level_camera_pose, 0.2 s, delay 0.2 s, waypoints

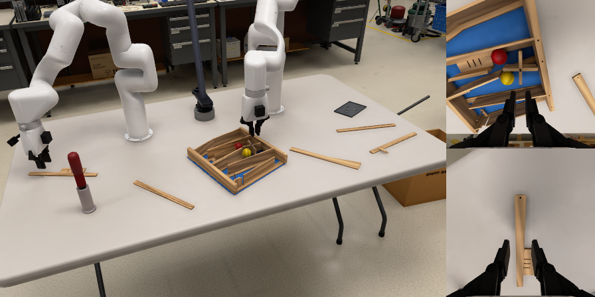R -718 763 1168, 0 100 0, 7 0 100, 35. L 96 705 1249, 0 100 1, 95 0 32, 15. Camera 833, -2 53 85, 100 4 0
R320691542500600500507500600035 L524676562500600501595500532015

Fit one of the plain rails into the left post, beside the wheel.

R321695542500600500507500600035 L524676562499600501595500533015
